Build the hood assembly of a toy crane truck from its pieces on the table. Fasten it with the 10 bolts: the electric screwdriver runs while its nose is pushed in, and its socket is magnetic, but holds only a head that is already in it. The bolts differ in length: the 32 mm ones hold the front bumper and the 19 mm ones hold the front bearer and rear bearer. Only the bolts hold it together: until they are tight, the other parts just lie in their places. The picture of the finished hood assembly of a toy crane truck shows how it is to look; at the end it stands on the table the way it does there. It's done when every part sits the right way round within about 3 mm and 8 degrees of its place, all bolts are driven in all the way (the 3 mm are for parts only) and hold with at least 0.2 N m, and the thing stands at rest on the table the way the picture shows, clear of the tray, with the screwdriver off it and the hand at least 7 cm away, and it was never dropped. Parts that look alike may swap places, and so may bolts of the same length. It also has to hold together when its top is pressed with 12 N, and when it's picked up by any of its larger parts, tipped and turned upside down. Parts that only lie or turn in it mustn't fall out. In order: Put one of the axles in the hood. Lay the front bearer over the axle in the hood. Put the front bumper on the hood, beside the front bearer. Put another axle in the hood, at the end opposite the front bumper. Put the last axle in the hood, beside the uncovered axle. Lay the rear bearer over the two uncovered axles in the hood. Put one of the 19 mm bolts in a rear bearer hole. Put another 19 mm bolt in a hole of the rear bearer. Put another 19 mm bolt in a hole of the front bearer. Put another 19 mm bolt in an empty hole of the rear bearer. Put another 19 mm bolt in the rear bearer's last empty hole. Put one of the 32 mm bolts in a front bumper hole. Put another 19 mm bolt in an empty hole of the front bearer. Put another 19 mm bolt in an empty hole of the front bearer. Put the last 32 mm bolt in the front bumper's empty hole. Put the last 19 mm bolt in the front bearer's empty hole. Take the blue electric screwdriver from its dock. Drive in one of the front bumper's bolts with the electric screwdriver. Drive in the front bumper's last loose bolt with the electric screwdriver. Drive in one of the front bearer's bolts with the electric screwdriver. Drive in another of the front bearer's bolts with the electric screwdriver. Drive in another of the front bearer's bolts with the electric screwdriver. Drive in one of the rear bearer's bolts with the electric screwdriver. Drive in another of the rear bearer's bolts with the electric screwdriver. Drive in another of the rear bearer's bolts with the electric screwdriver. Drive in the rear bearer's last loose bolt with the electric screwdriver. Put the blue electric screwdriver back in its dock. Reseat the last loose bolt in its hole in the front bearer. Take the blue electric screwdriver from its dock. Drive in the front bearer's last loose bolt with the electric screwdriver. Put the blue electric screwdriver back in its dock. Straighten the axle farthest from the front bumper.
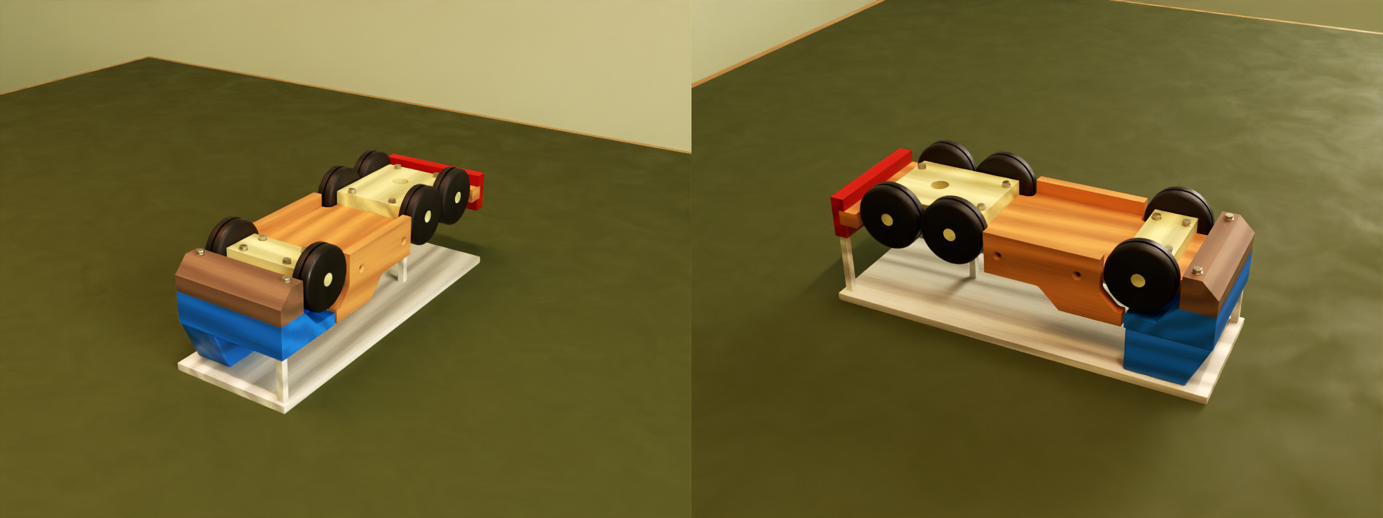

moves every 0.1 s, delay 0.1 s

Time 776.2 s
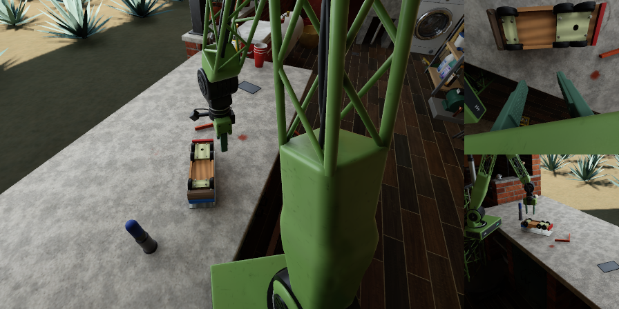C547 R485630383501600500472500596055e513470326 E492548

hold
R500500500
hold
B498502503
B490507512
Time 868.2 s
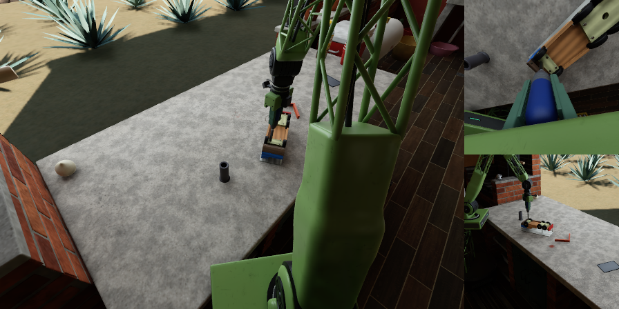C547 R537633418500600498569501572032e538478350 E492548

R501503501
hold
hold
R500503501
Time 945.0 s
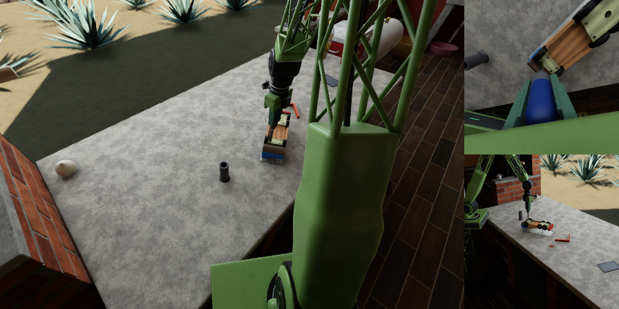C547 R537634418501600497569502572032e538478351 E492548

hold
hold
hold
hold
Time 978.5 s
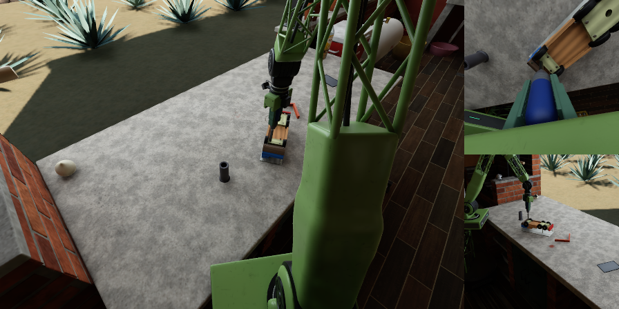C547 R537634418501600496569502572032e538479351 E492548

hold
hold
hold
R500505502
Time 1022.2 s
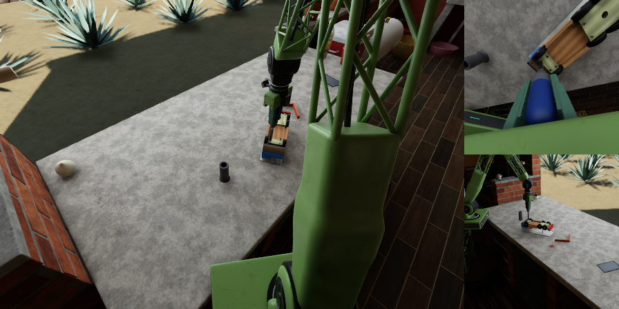C547 R537632418502600497569501572032e538478349 E492548

hold
hold
hold
hold
R500500500
hold
hold
hold
hold
R500500500
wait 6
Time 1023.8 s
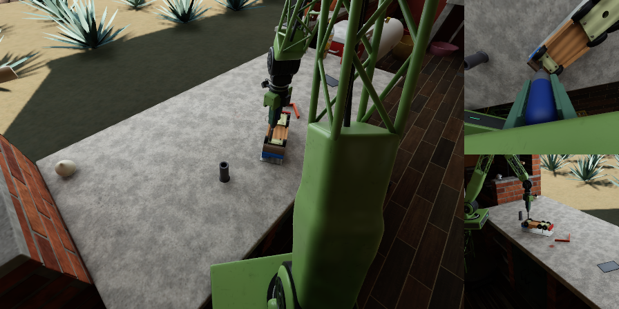C547 R537633418502600497569501572032e538478350 E492548

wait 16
R500500500
hold
hold
hold
hold
hold
hold
hold
hold
hold
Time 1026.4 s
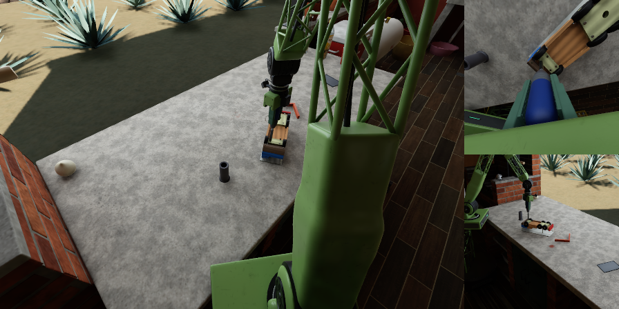C547 R537633418503600496569501572032e537478350 E492548

hold
hold
hold
hold
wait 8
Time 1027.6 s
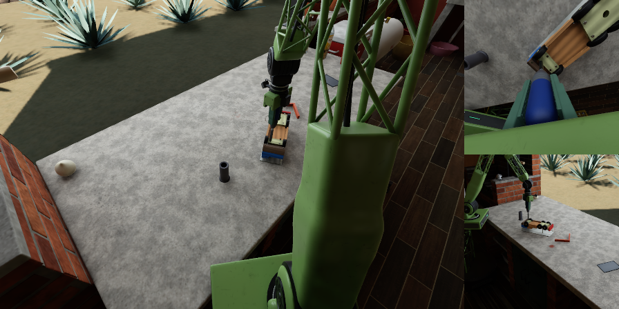C547 R537633418503600496569501572032e537478350 E492548

hold
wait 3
R500500500
hold
hold
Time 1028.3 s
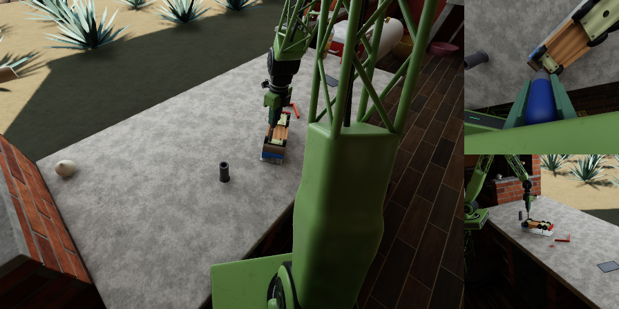C547 R537633418502600496569501572032e538478350 E492548

hold
R500501501
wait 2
R500500500
hold
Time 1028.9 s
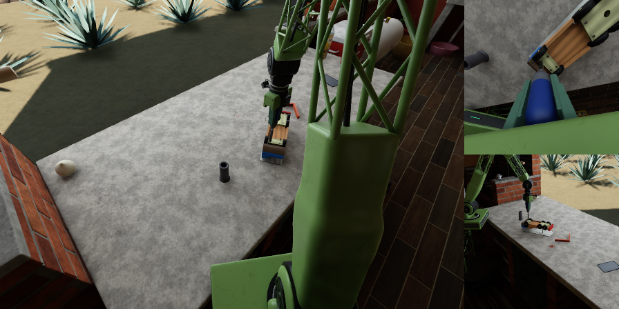C547 R537633418502600496569501572032e538478350 E492548

hold
R500501501
hold
hold
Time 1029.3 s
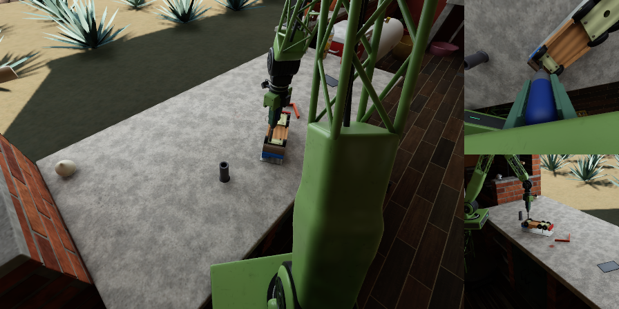C547 R537633418502600496569501572032e537478350 E492548

hold
hold
hold
hold
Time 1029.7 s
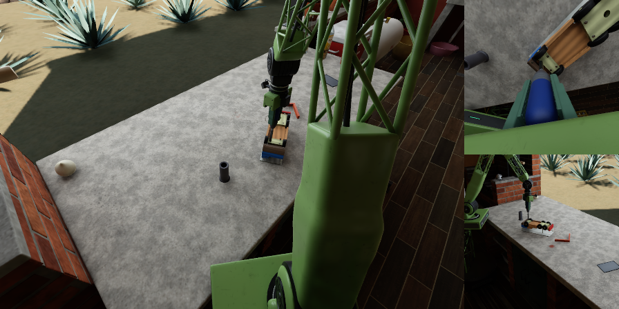C547 R537633418502600496569501572032e537478350 E492548

hold
hold
hold
hold
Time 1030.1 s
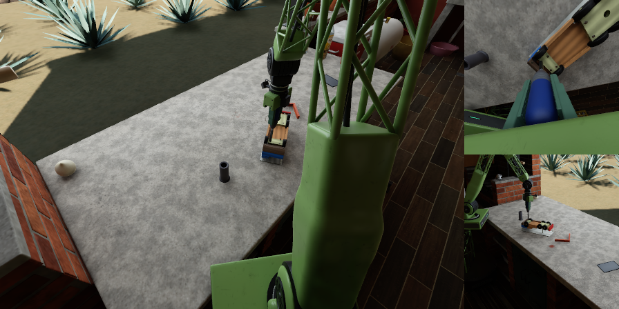C547 R537633418502600496569501572032e537478350 E492548

hold
hold
hold
hold
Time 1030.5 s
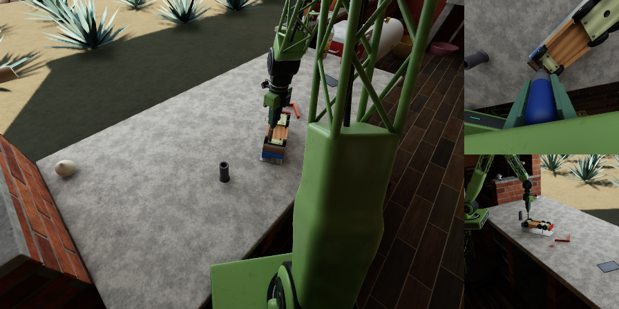C547 R537633418502600496569501572032e537478350 E492548

hold
hold
hold
hold
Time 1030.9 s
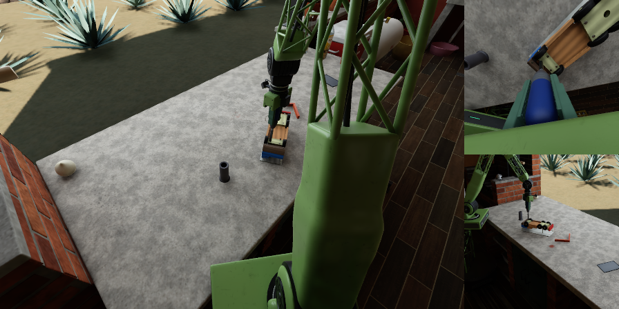C547 R537633418502600496569501572032e537478350 E492548

hold
hold
hold
hold
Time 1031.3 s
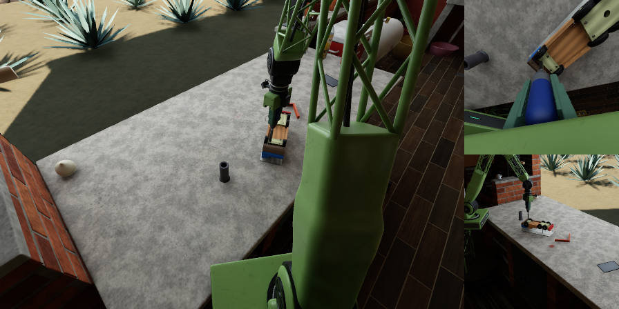C547 R537633418502600496569501572032e537478350 E492548

hold
hold
hold
hold
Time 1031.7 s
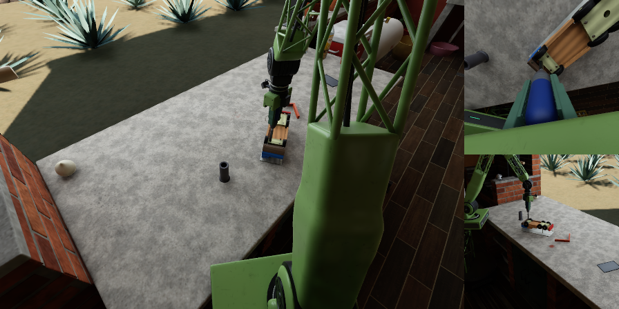C547 R537633418502600496569501572032e537478350 E492548

hold
hold
hold
hold
hold
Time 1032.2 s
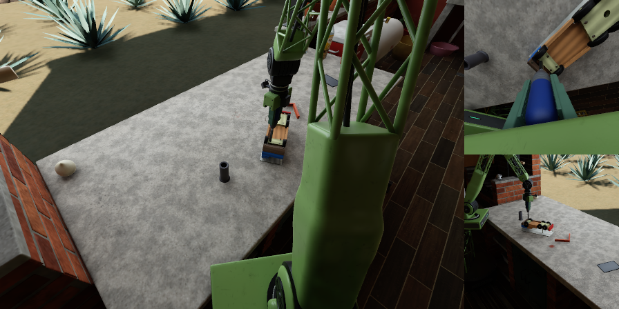C547 R537633418502600496569501572032e537478350 E492548

hold
hold
hold
hold
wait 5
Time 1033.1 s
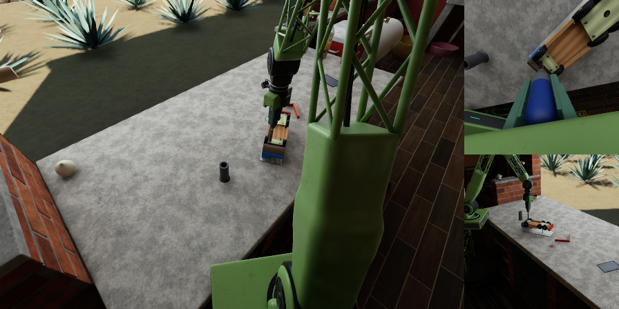C547 R537633418502600496569501572032e537478350 E492548

hold
R501501501
hold
R501501501
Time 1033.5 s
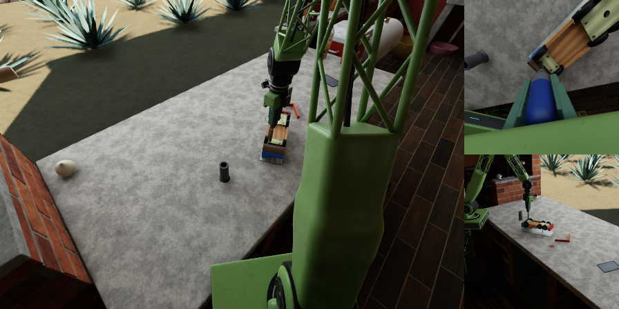C547 R537633418502600496569501572032e538478350 E492548

hold
hold
R501501501
R502500501
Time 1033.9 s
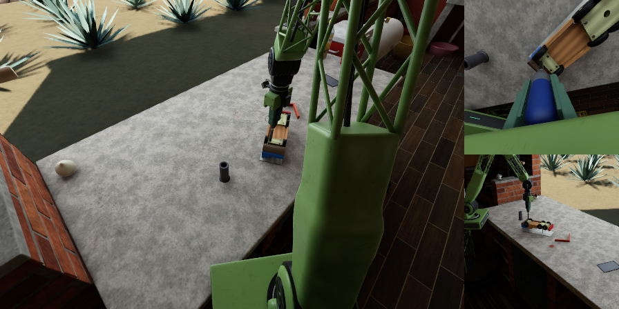C547 R537633419502600496569502572032e538478350 E492548

hold
R501501501
R501501501
R502501502
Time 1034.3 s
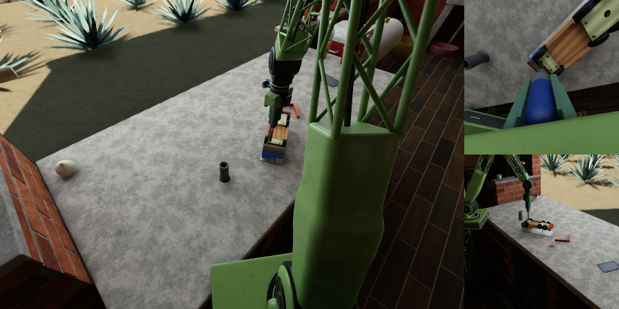C547 R537633419501600496569502572032e538478350 E492548

hold
hold
hold
hold
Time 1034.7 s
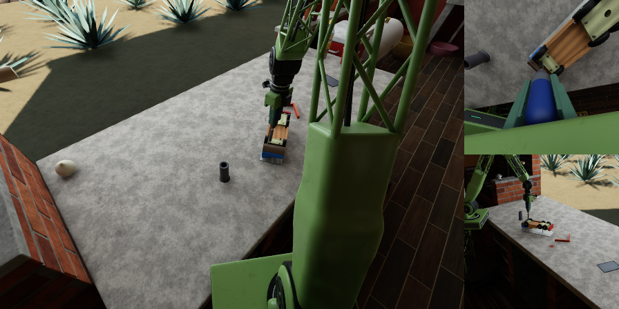C547 R537633419501600495569503572032e538478351 E492548

hold
R502501502
hold
hold
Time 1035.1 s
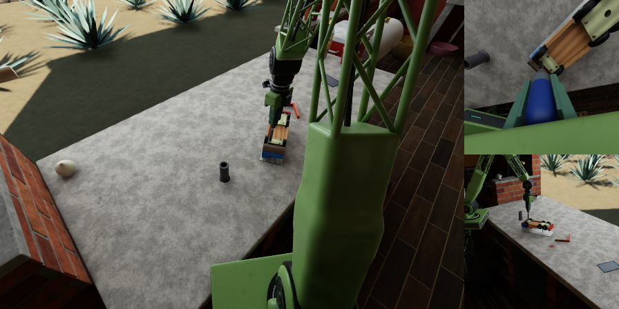C547 R537633419500600495569503572032e538478351 E492548

hold
R502500502
hold
hold
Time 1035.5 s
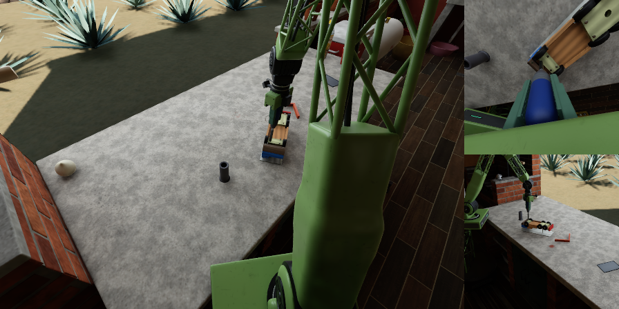C547 R537633419501600495569503572032e538478351 E492548

R502501502
hold
hold
hold
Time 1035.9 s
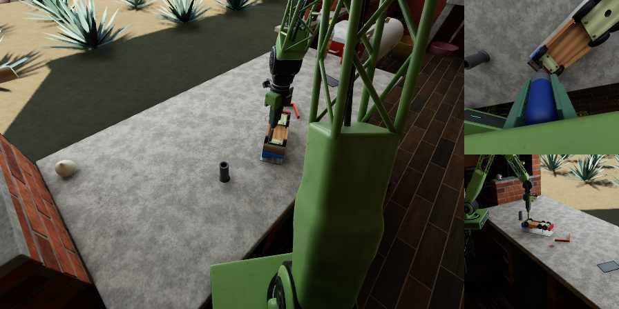C547 R537633419501600495569503572032e538478351 E492548

hold
hold
hold
hold
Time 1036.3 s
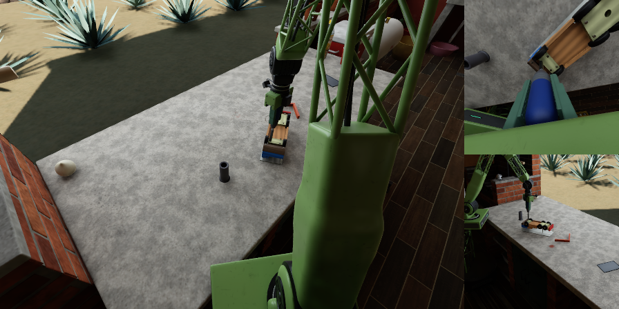C547 R537633419501600495569503572032e538478351 E492548

hold
hold
hold
hold
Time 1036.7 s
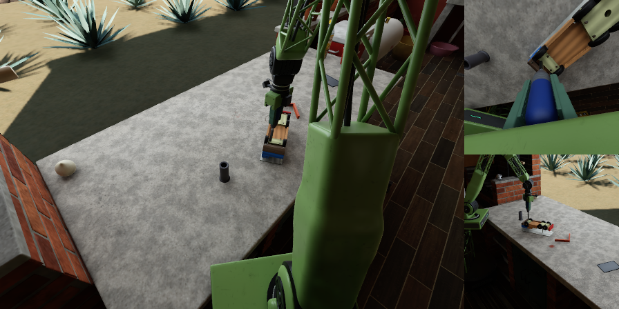C547 R537633419501600495569503572032e538478351 E492548

hold
hold
hold
hold
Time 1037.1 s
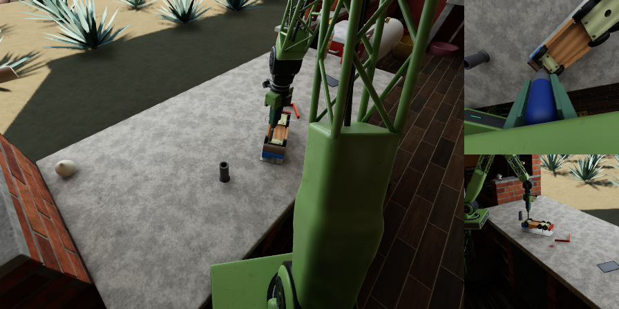C547 R537633419501600495569503572032e538478351 E492548

hold
hold
hold
hold
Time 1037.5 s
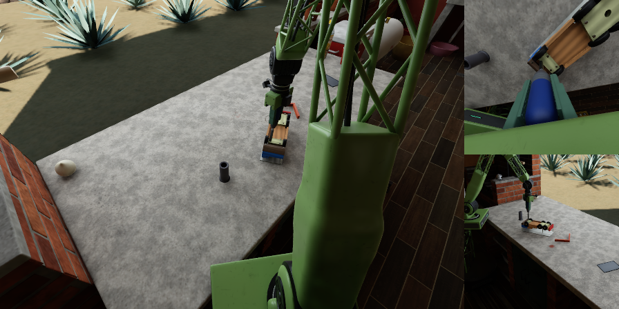C547 R537633419501600495569503572032e538478351 E492548

hold
hold
hold
hold
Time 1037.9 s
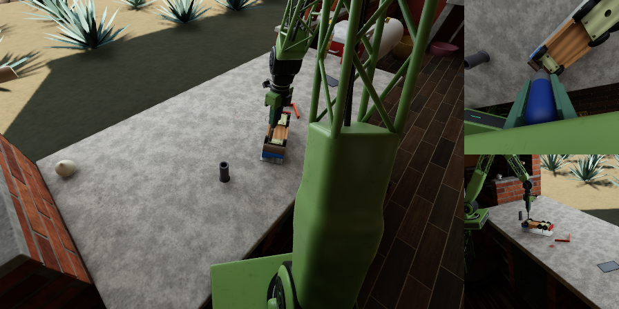C547 R537633419501600495569503572032e538478351 E492548

hold
hold
hold
hold
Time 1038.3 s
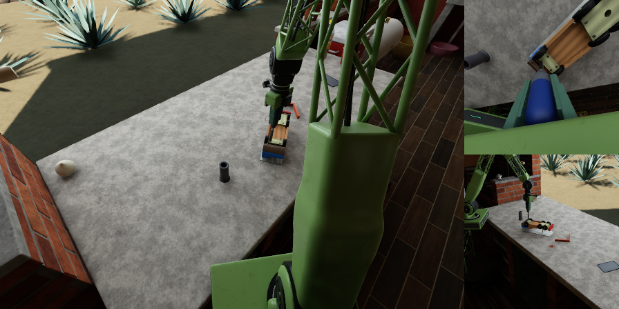C547 R537633419501600495569503572032e538478351 E492548

hold
hold
hold
hold
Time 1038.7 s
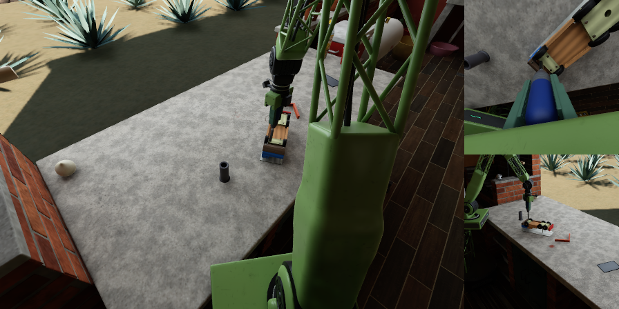C547 R537633419501600495569503572032e538478351 E492548

hold
hold
hold
hold
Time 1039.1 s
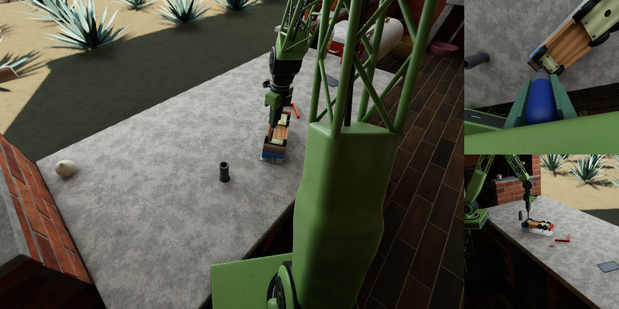C547 R537633419501600495569503572032e538478351 E492548

hold
hold
hold
hold
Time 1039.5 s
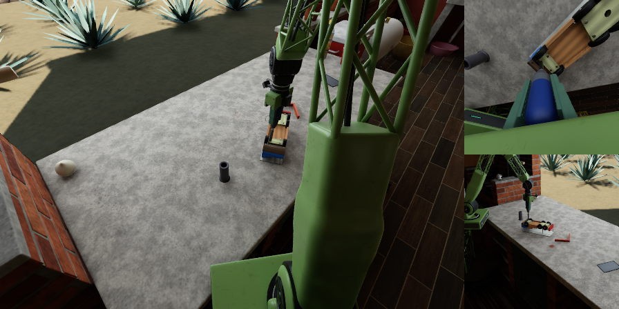C547 R537633419501600495569503572032e538478351 E492548

hold
hold
hold
hold
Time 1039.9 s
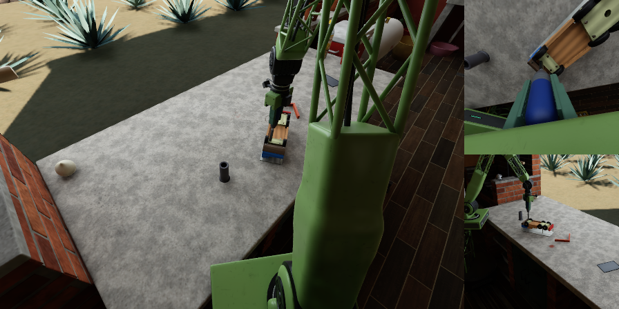C547 R537633419501600495569503572032e538478351 E492548

hold
hold
hold
hold
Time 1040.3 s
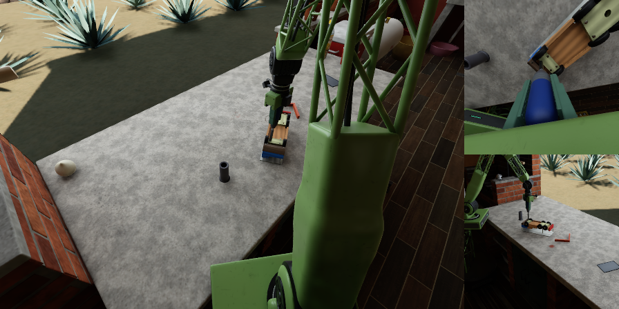C547 R537633419501600495569503572032e538478351 E492548

hold
hold
hold
hold
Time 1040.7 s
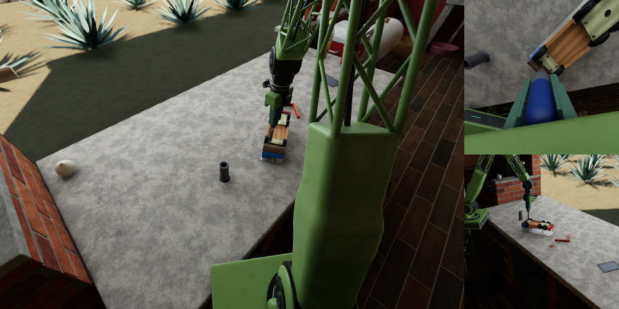C547 R537633419501600495569503572032e538478351 E492548

hold
hold
hold
hold
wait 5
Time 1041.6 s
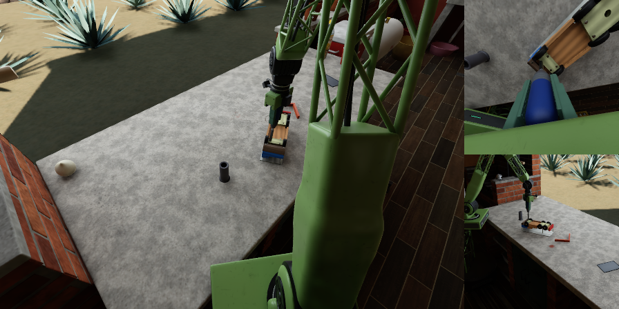C547 R537633419501600495569503572032e538478351 E492548

hold
hold
hold
hold
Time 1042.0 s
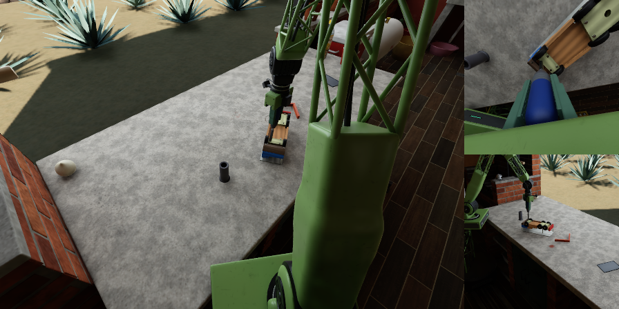C547 R537633419501600495569503572032e538478351 E492548

hold
hold
hold
hold
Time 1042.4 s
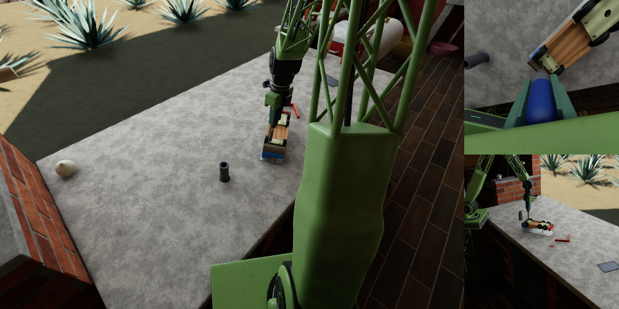C547 R537633419501600495569503572032e538478351 E492548

hold
hold
hold
hold
